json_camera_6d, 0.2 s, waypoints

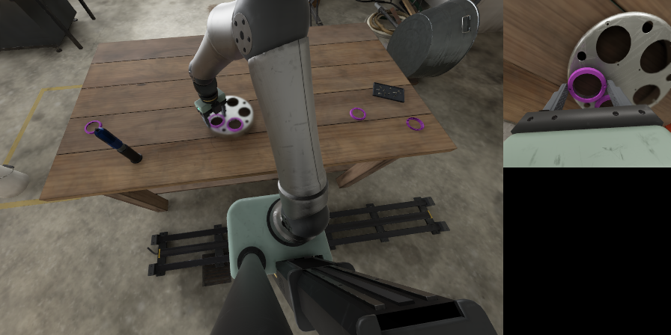R -153 -209 725, 0 40 92, 73 -63 27, 74. Base. Camera 632, 0 -40 -91
{"arm": {"position": [-0.153, -0.209, 0.725], "rotation": [-0.686, -0.666, 0.293, 0.728, -0.630, 0.270], "gripper": 0.074}, "base": [0.000, 0.000, 0.000]}

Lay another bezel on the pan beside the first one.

{"arm": {"position": [-0.152, -0.209, 0.730], "rotation": [-0.679, -0.672, 0.296, 0.734, -0.624, 0.268], "gripper": 0.072}, "base": [0.000, 0.000, 0.000]}
